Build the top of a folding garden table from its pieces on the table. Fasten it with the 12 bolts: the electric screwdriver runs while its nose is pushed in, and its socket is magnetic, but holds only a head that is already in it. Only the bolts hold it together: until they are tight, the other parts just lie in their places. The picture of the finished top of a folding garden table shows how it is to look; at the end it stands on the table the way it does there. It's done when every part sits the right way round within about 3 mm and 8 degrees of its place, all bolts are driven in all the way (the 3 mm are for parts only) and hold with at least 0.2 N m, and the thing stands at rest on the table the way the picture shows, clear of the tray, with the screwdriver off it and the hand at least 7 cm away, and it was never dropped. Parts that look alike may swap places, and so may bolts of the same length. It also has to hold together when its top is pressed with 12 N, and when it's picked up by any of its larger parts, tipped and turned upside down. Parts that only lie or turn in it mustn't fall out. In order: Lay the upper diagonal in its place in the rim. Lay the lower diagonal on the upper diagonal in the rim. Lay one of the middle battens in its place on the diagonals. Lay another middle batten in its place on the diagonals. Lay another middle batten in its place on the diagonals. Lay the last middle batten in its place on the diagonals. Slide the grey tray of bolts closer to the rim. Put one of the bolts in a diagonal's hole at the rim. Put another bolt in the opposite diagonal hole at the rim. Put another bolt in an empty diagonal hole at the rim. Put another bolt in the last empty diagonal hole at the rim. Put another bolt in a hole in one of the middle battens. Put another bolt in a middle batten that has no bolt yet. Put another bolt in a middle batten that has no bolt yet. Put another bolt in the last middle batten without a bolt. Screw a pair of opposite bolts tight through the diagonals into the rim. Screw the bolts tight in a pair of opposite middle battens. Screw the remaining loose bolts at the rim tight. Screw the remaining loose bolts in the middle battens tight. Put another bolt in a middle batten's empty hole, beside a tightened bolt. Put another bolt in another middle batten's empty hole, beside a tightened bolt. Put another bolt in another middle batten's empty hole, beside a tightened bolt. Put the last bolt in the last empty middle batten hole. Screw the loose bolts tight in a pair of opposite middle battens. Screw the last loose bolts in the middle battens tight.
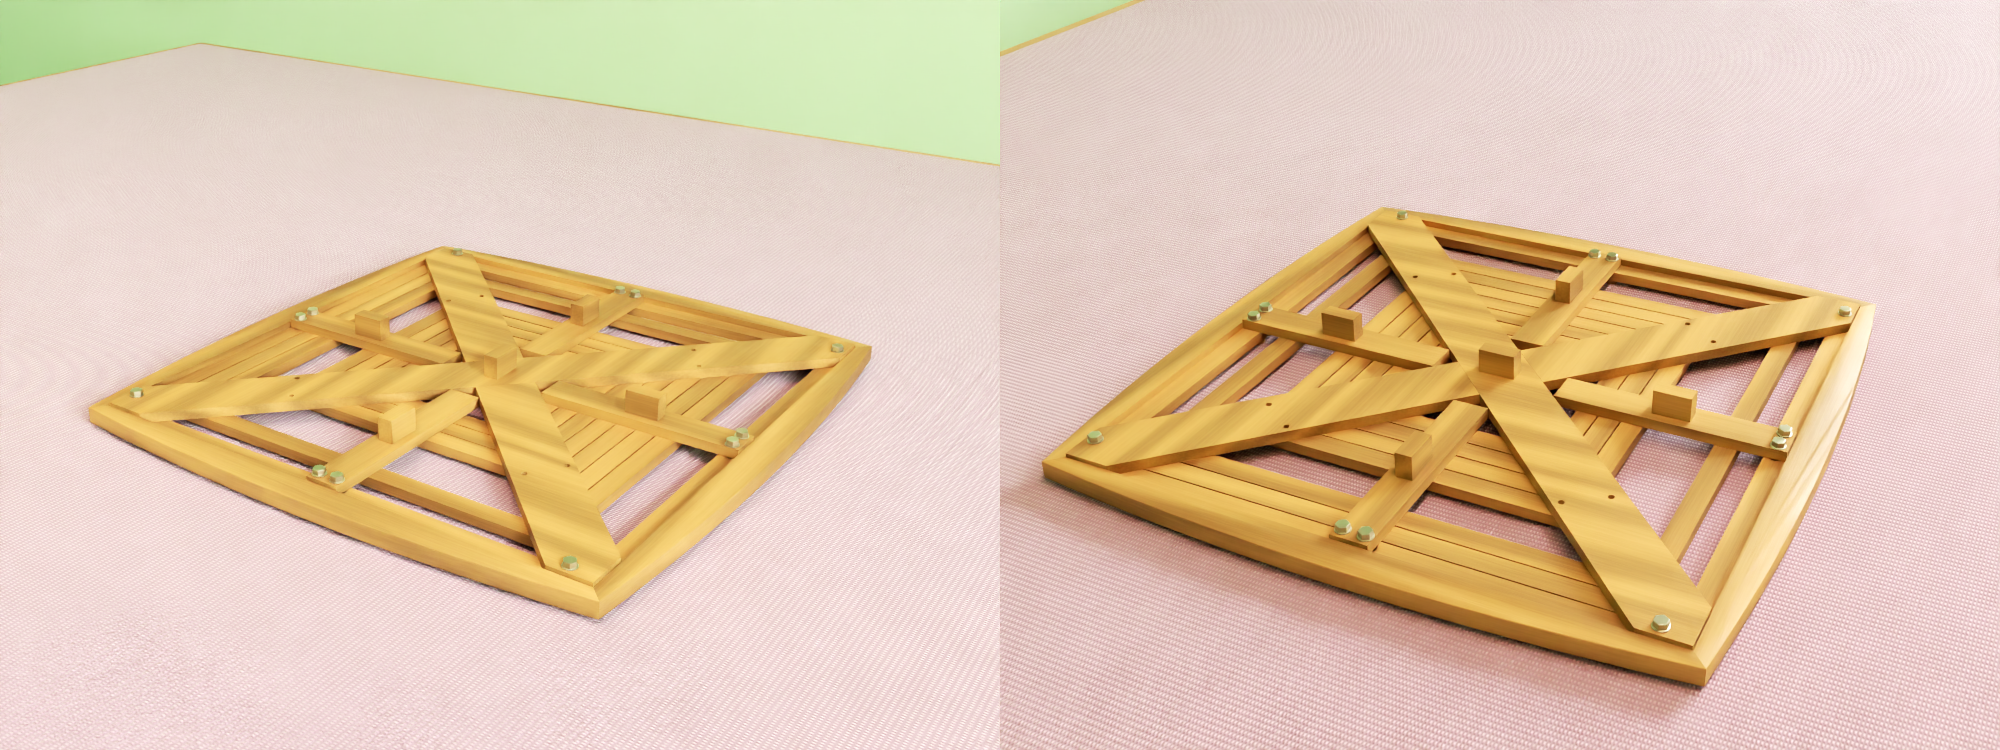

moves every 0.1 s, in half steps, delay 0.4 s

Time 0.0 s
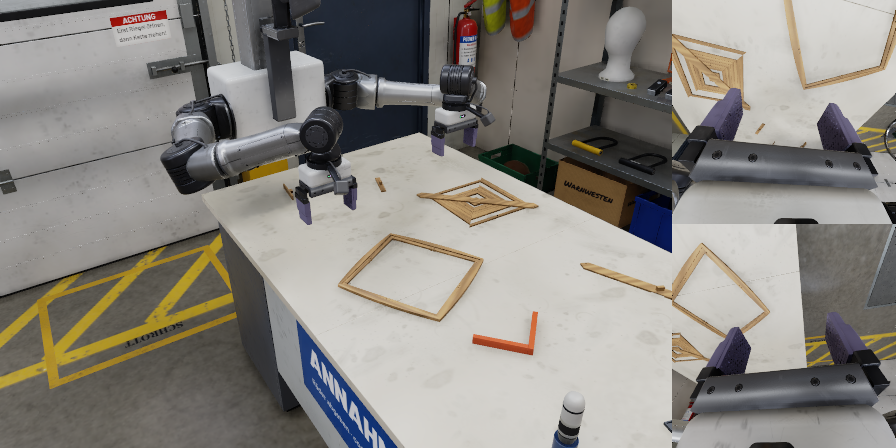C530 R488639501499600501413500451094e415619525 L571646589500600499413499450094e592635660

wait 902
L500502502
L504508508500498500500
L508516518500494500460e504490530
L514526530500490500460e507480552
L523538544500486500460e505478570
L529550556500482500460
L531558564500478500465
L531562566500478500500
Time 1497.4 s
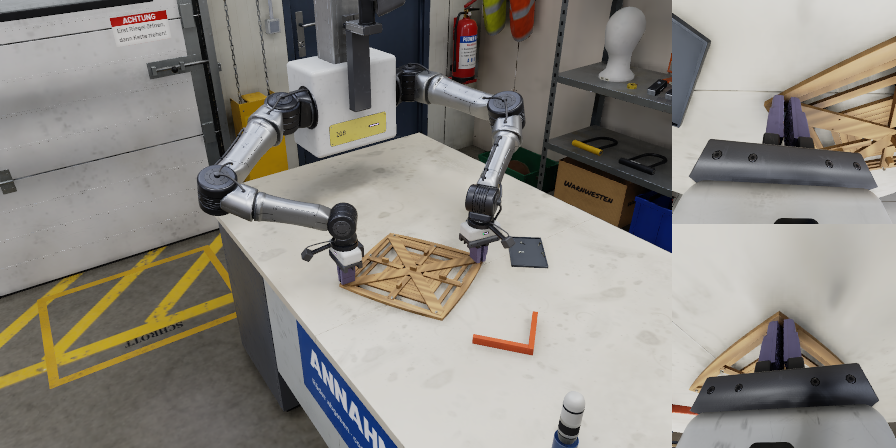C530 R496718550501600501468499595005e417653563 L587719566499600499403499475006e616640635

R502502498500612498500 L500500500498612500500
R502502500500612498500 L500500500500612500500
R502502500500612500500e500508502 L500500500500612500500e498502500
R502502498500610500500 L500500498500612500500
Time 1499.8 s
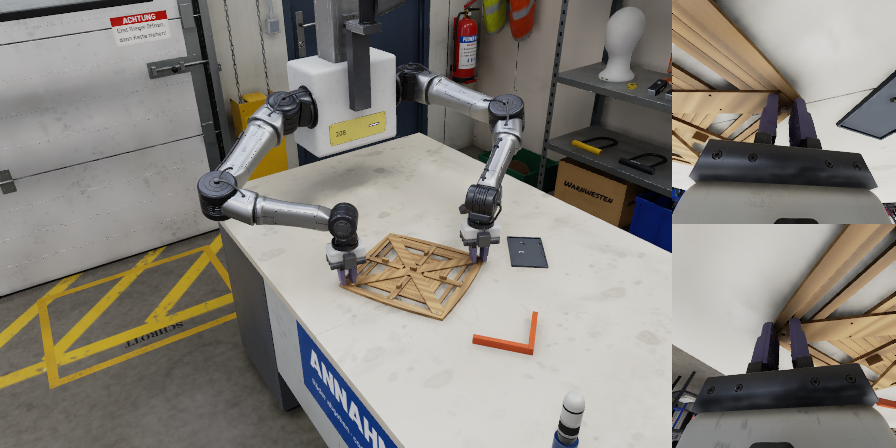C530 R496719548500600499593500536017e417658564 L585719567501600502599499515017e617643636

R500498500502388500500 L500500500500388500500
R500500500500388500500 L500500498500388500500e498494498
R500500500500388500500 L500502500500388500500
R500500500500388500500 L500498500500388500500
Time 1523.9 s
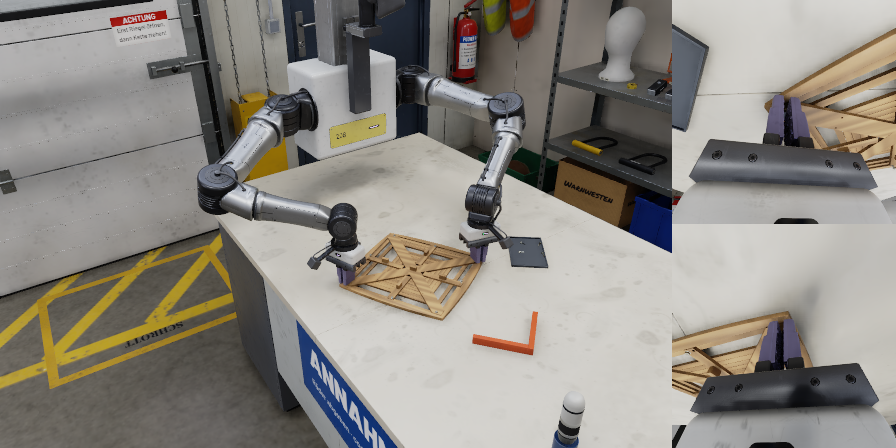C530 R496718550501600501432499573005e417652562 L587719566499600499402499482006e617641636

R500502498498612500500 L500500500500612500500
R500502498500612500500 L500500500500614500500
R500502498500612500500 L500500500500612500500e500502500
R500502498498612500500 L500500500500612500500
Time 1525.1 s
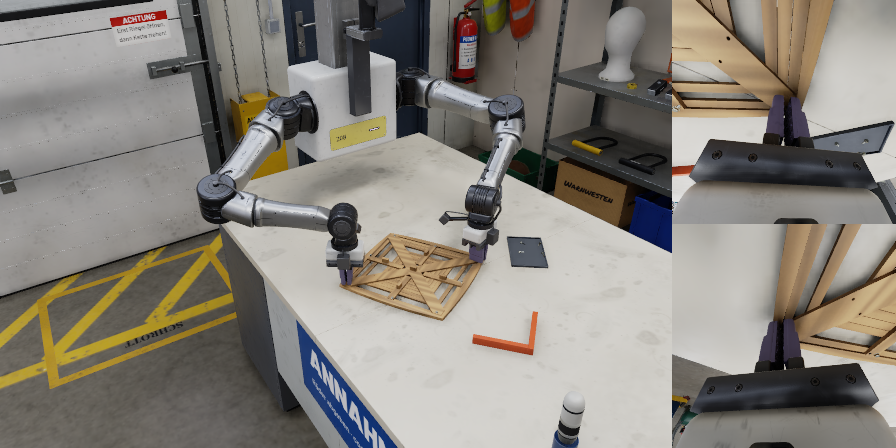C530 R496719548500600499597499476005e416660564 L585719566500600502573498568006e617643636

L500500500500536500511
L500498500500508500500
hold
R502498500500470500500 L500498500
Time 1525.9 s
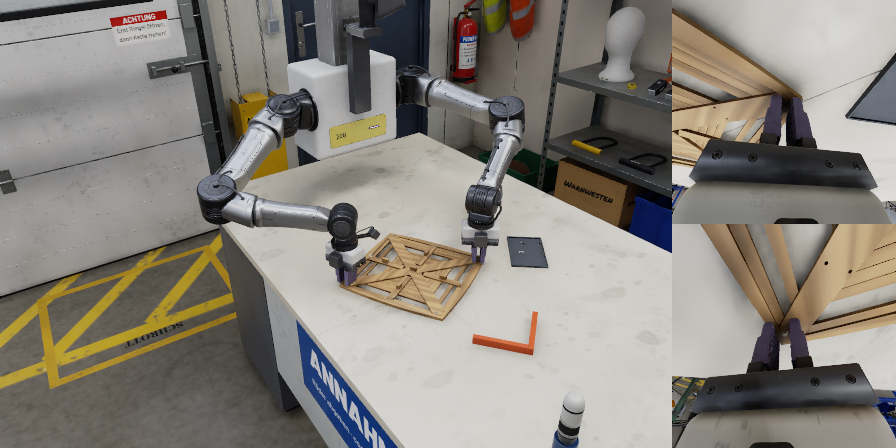C530 R495719548500600499577500436016e416661565 L585719567501600501599499484015e617644636

R500498500500388500500 L500498500500388500500
R500500498500388500500 L502498498500386500500
R500504502500388500500 L500504502500388500500
R500500502500388500500 L500500502500388500500
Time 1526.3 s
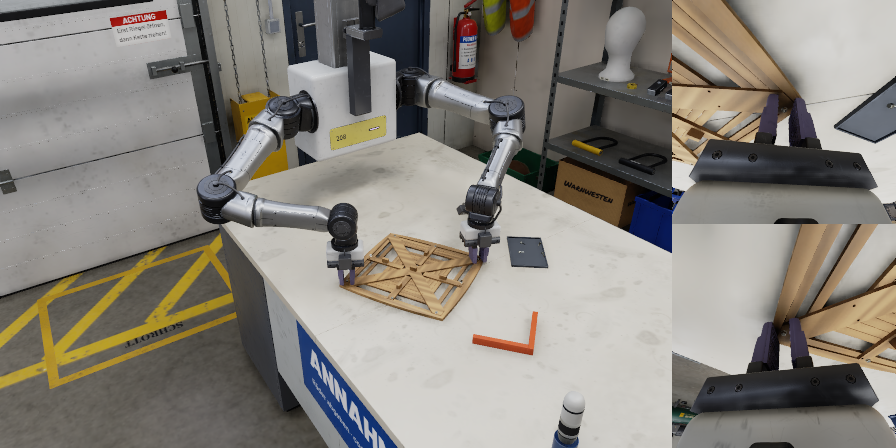C530 R496719548501600499600499508017e416660564 L585719567501600501598499521017e617644636

R500500500500388500500e502486496 L500500500500386500500e498498498
R502498498500388500500 L500500498500386500500
R500498498500388500500 L500500498500388500500e498494498
R500500500500388500500 L500500502500388500500
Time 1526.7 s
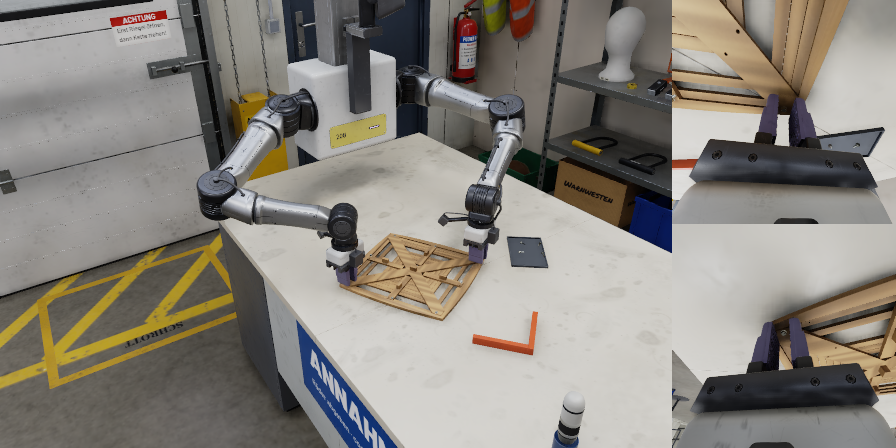C530 R497719549501600500559499580016e416657564 L585719566500600501548499588017e617643636

R500500502500388500500 L500500502500388500500
R500500500500386500500 L500500500500388500500e498496498
R500500500500388500500 L500500498500388500500
R500500500500388500500 L500500498500388500500e498492496
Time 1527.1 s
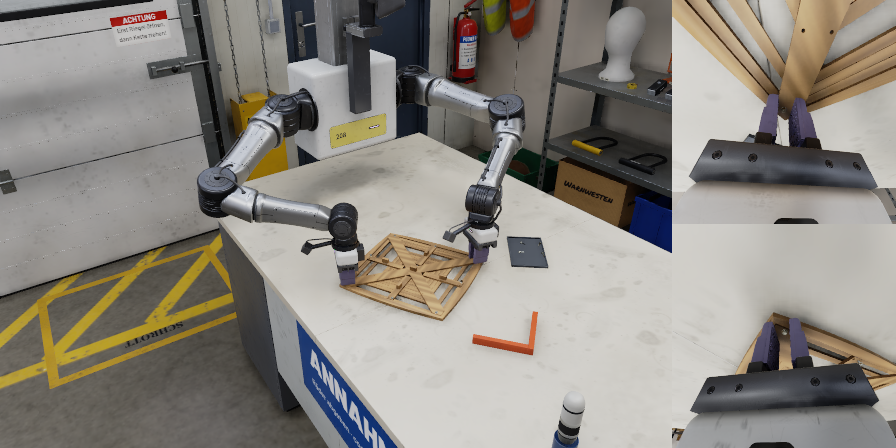C530 R496718549501600501479499598016e417655563 L586719565499600500464499593017e617643636

R500500500500388500500e502490496 L500502502500388500500
R500500502500388500500 L500498502500388500500
R500502498500388500500 L502498498500388500500
R500502500500388502500 L500504500500386502500
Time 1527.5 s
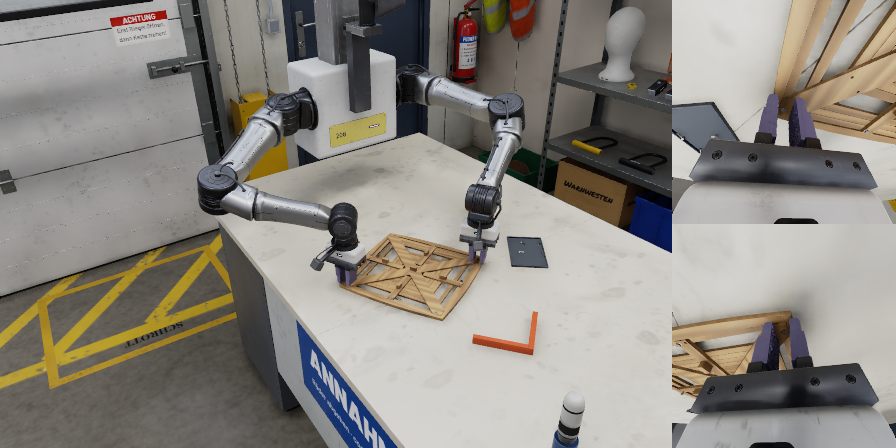C530 R496718550500600501412500548016e417653563 L586719565499600499406499534017e617642636

R500498500500388500500 L500500502500386502500e500496500
R500500500500418500500 L500500502500388500500
R500500498500462500500 L500500500500388500500e498492496
Re500504498 L500502500500388500500
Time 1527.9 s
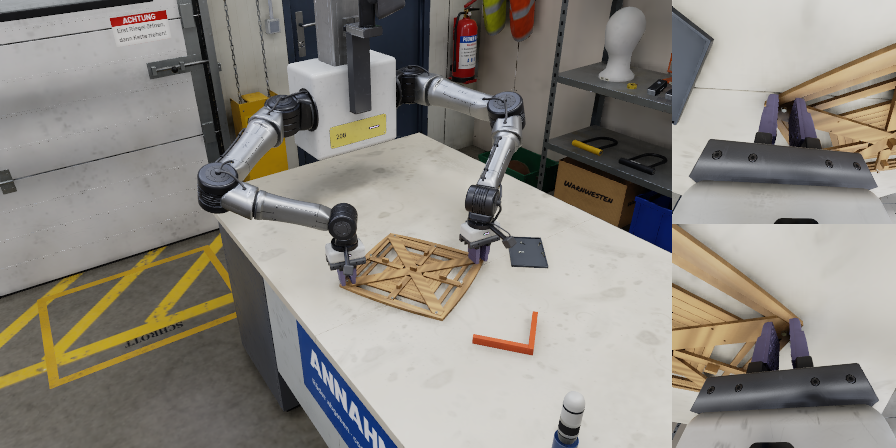C530 R495719550500600501407500464016e418651562 L587719566500600499413499451017e616641635

L500498500500388500500
L500498500500388500500
L500500500500388500500e498494498
L500500500500416500500
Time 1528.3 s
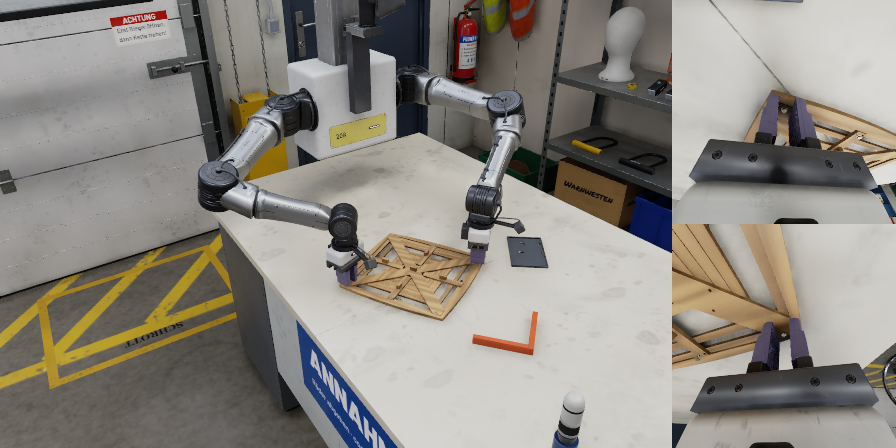C530 R495719549499600501434500425016e418650562 L587719567501600499480499402017e616640635

L500500500500462500500
hold
hold
hold
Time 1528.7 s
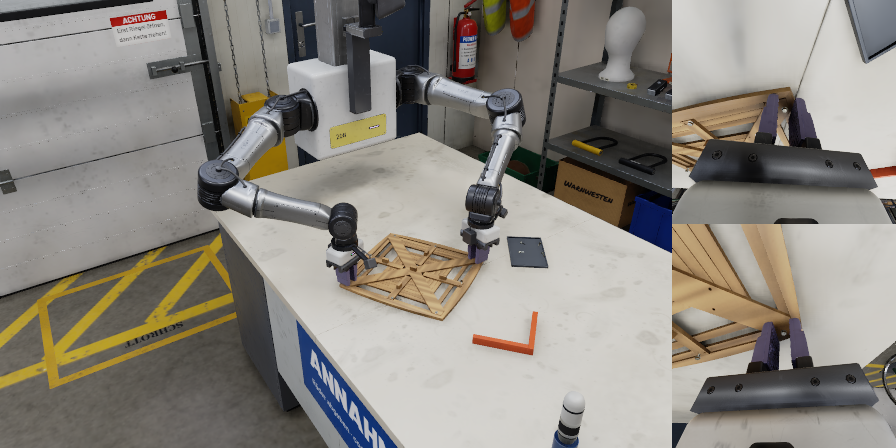C530 R495718549499600501434500425016e418649562 L586719567501600500559499419017e616638635

R500500500
hold
hold
hold
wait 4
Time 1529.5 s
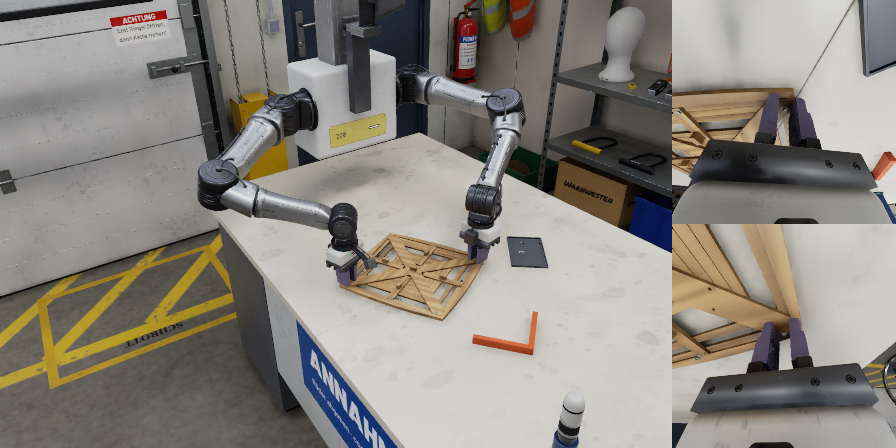C530 R495718549499600501434500425016e418649562 L586719567501600500565499424017e615638634

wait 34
R500500500500496500500
R500500500500482500500 L500500498
R500500500500474500490 L500500498500502500489
R500500500500484500500
L500500500500500500500
hold
hold
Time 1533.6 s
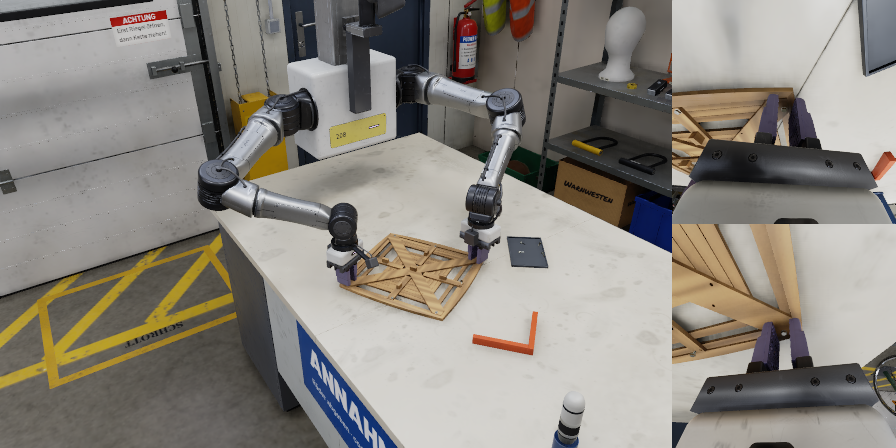C530 R495718549499600501440500420016e418649562 L586719567501600500565499424017e615638634

hold
hold
R500500500500498500497
R500500500500512500500 L500502500500514500500
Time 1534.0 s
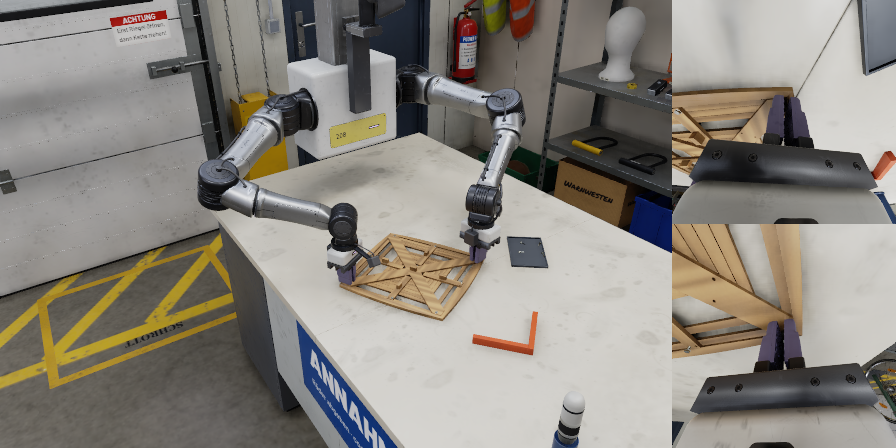C530 R495718549499600501444500417005e418649561 L586719567501600500565499424006e615638634

R500500500500556500500 L500502500500556500500
R500502500500596500507 L500502500500596500500e500504500
R500502500500612500500 L500502500500610500500
R500502500500614500500 L500502500500612500500
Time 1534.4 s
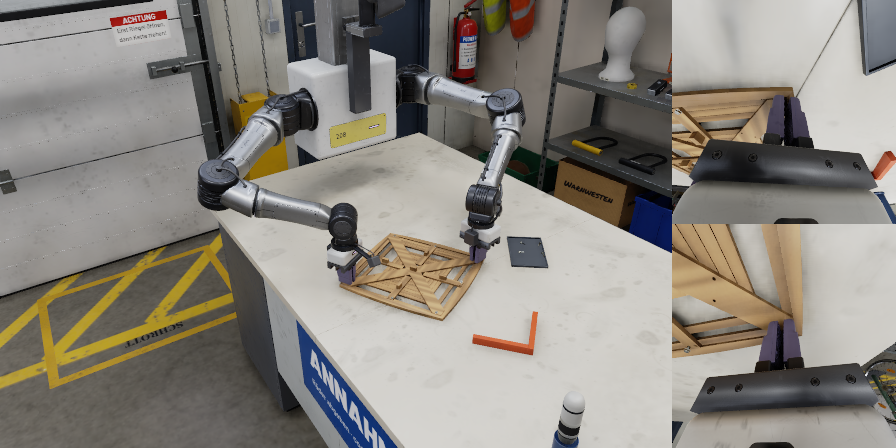C530 R495718549499600501443500417004e418649561 L586719567501600500564499423005e615638634

R500502502500612500500 L500502500500612500500e502506502
R500500502500612500500e498508500 L500502500500614500500
R500500502500612500500 L500502500500614500500
R500500500500612500500 L500502500500612500500e502506502
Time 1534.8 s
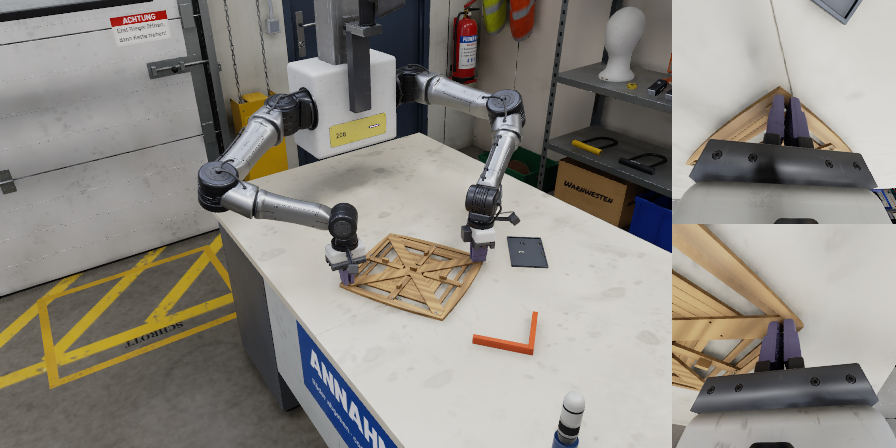C530 R495718550499600501403500474005e418650562 L587719567501600499499499400005e616639635

R500500500500612498500e498506504 L500502500500612500500
R500500500500612498500 L500502500500612500500
R500500498500612500500 L500502498500612500500
R500500500500612500500 L500502500500612500500
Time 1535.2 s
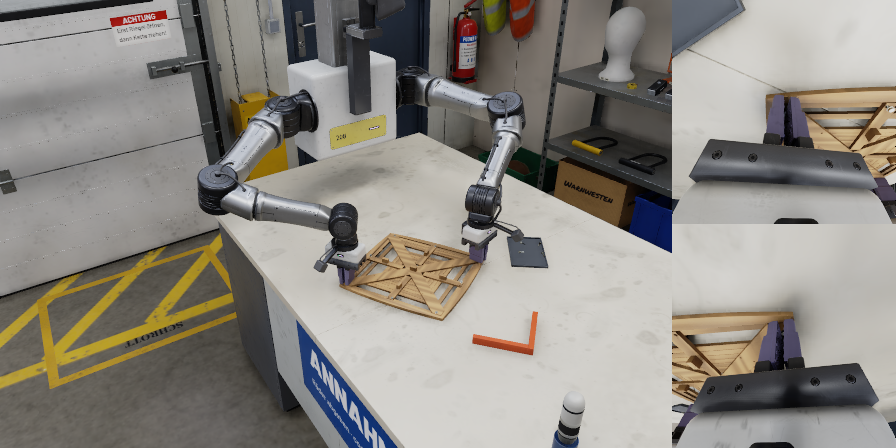C530 R496719550500600501417499556005e417653562 L587719566500600499423499436005e616641635

R500500500500612500500 L500502500500612500500e502506502
R500500500500612500500e498506500 L500502500500614500500
R500500500500612500500 L500502500500614500500
R500500500500614500500 L500502500500612500500e500502500
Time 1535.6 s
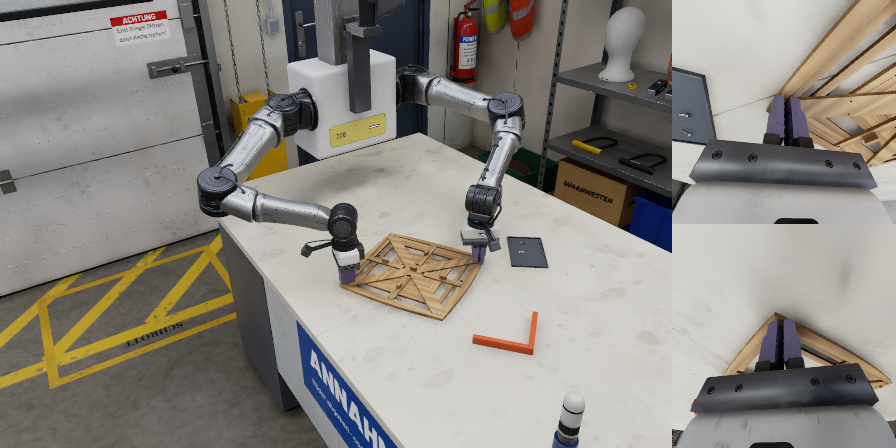C530 R496719550501600501488499599005e417654563 L587719565499600500401499516005e616642635

R500500500500612500500 L500502500500612500500
R500500500500612500500 L500502500500614500500e500502500
R500500500500612500500 L500502500500612500500
R500500500500614500500e500506502 L500502500500612500500e500502500
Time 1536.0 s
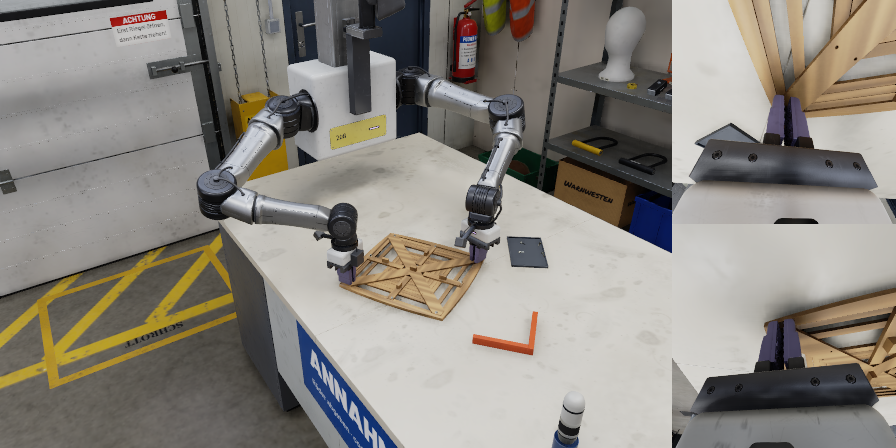C530 R497719549501600500567499574005e417657563 L586719565499600501448499585005e617643636

R500500500500612500500 L500502500500612500500
R500500500500598500500 L500502500500612500500
R502500502500556500500 L500502500498612500500e500502500
R502500500500516500514 L500502500500612500500
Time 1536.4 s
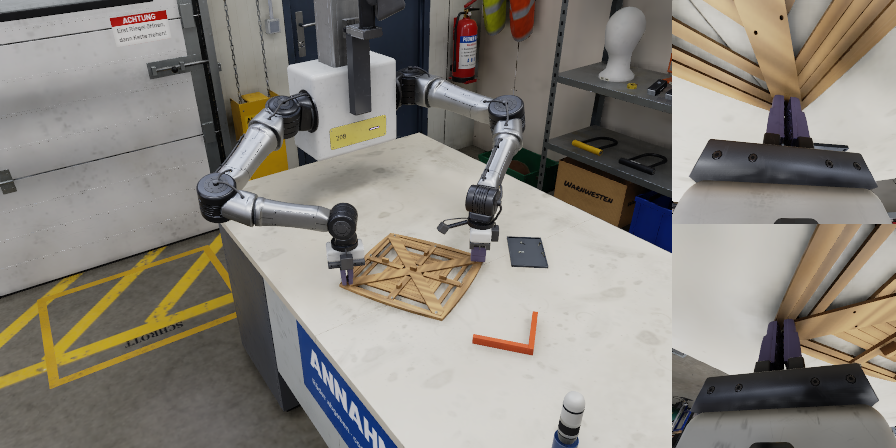C530 R496719548501600499600499498005e416659564 L585719566499600502530498595005e617643636

R502500500500502500512 L500502500500614500500
L498502500500600500500e502502500
Re500504498 L498502500500556500500
R500498500500484500500 L500502500500518500515
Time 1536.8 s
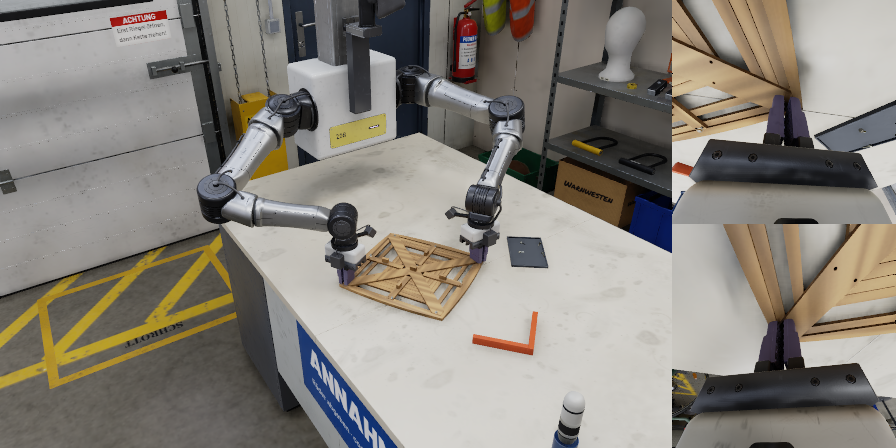C530 R495718548500600499583500444005e416660565 L585719567501600501592499540005e617644636

R500498498500442500500 L500500500500502502512
R500502500500406500500
R498500500500390500500
R498500500500388500500 L500500500500484500500
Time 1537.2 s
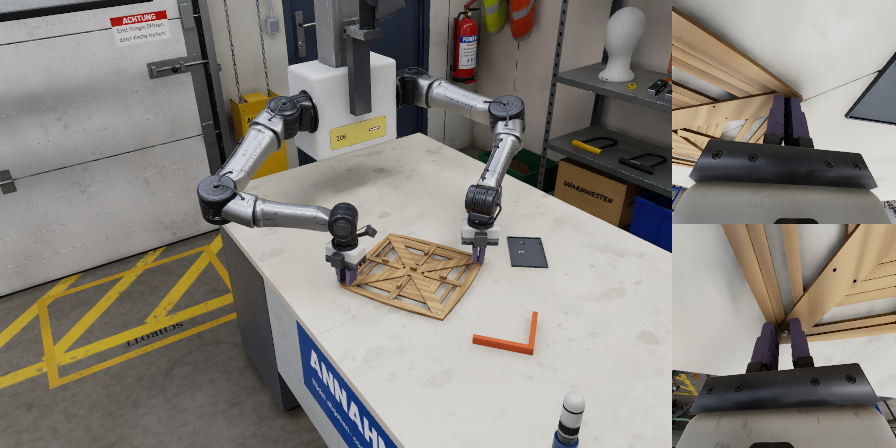C530 R496718548500600499584500445017e416661565 L585719567502600501599499483005e617644636

R500500500500388500500e502484496 L500500500500442500500
R500500500500388500500 L500500500500406498500
R500500500500388500500 L500500498500390498500
R500500500500388500500 L498500500500388500500e500498500
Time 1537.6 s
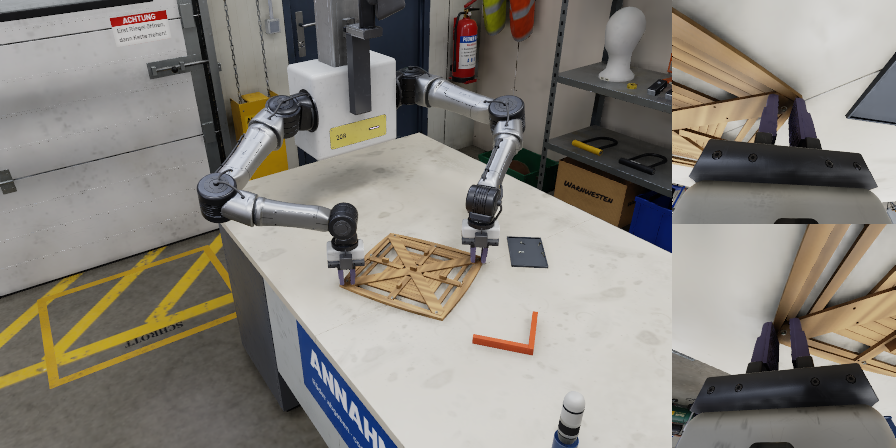C530 R496718548500600499599500513017e416659564 L585719567501600501599499485017e617644636

R500498500500388500500 L498500500500388500500
R500500500500388500500e502486496 L500498500500388500500
R500500500500388500500 L500498500500388500500
R500500500500388500500 L502500500500386500500e498494498
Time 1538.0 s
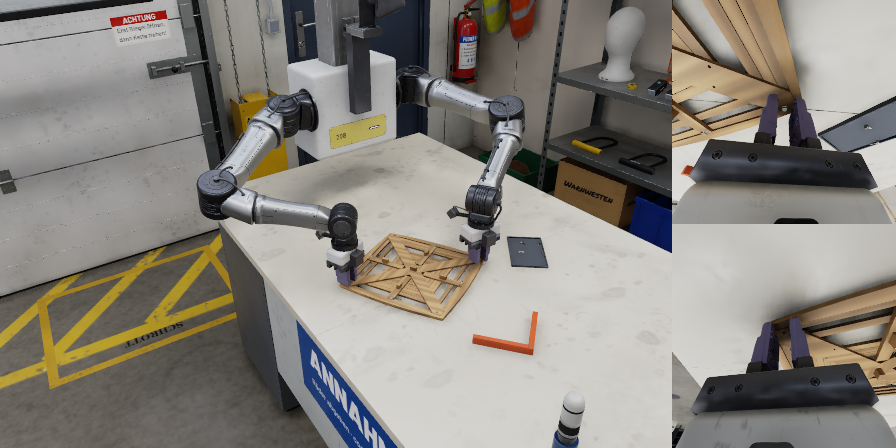C530 R497718549501600500555500583017e417657564 L585719566501600502585499553017e617644636

R500500500500388500500 L500502500500386500500
R500500500500388500500 L500500498500388500500e498494498
R500502500500388500500 L500502500500388500500
R500500500500386500500 L500498500500386500500
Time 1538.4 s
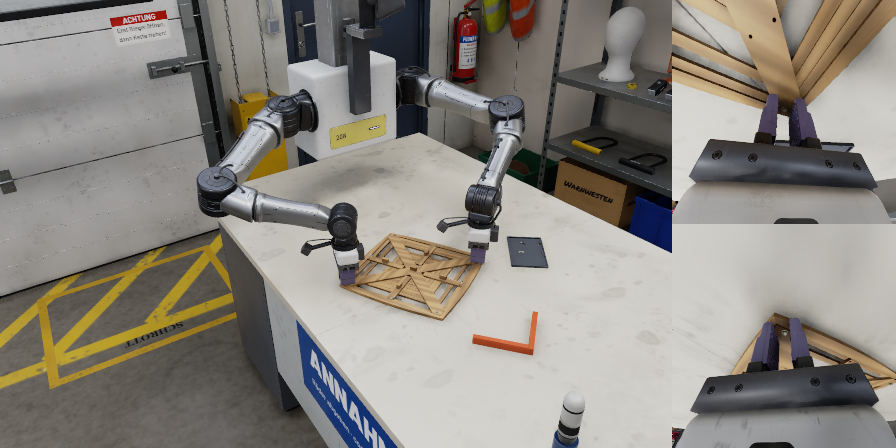C530 R496718550501600501463500593017e417653563 L585719566499600501505499600017e617643636

R500498500500388500500 L500498500500388500500e498492498
R500500500500388502500 L500500500500388500500
R500500498500388502500 L500500498500388500500e498494498
R500500500500388500500 L500502502500388500500
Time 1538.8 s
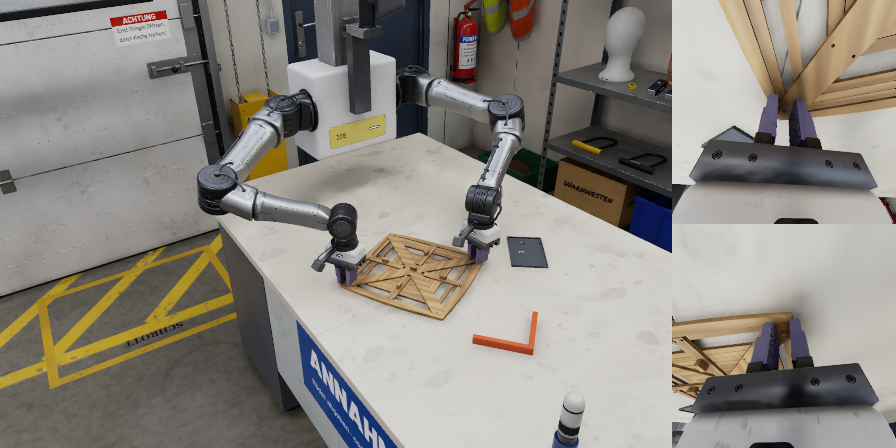C530 R496719550501600501410500543017e417653562 L586719565499600500435499576017e617643636

R500500500500388500500 L500498500500386500500e500494498
R500500500500402500500e502488496 L500500500500386500500
R500500500500444500500 L500500500500388500500
L500498500500388500500
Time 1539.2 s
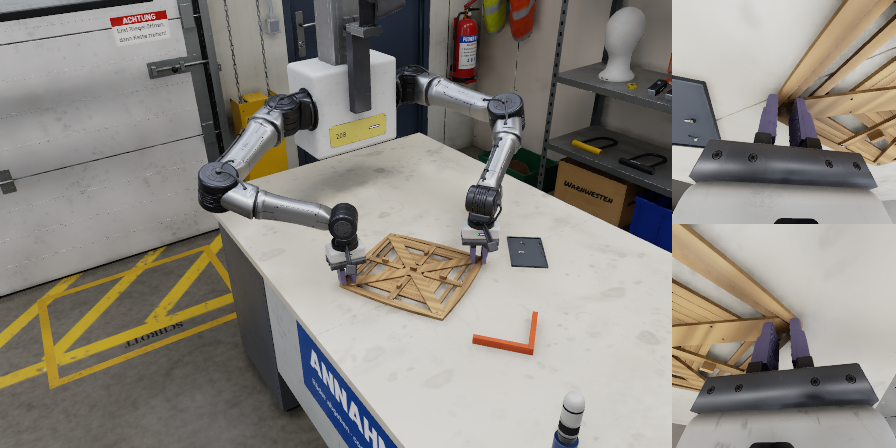C530 R495718549499600501408500460017e418651562 L587719565499600499400499501017e616642635

L500504502500388500500
L500500502500388500500e498492498
R500498500 L500500500500388500500
L502500498500388500500e498490498
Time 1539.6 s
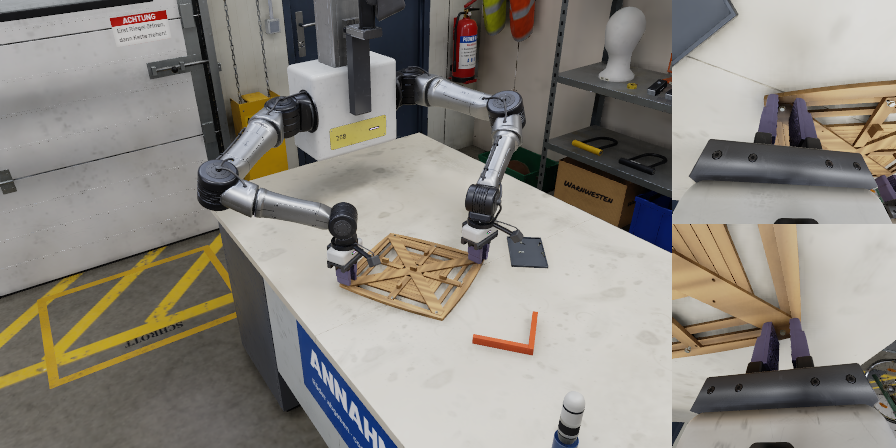C530 R495718549499600500445500417017e418649561 L587719566500600499434499425017e616640635

L500502500500388500500
L498498502500402500500
L500498500500444500500
hold
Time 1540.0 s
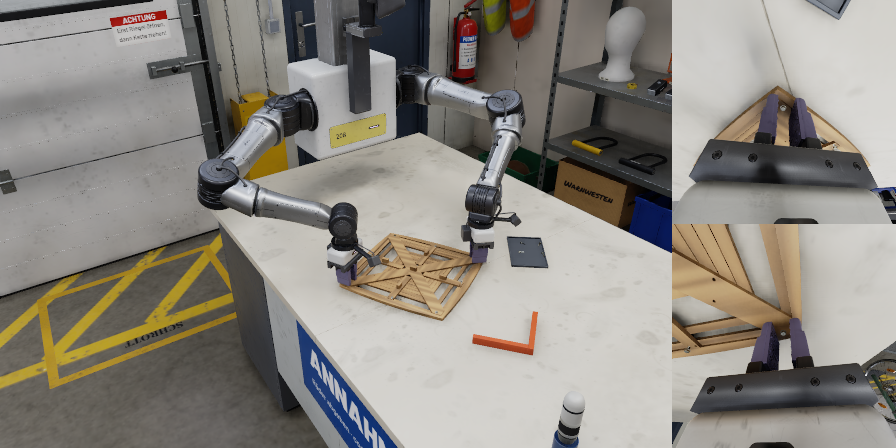C530 R495718549499600500444500417017e418649561 L587719567501600500524499403017e615639634

hold
hold
hold
hold
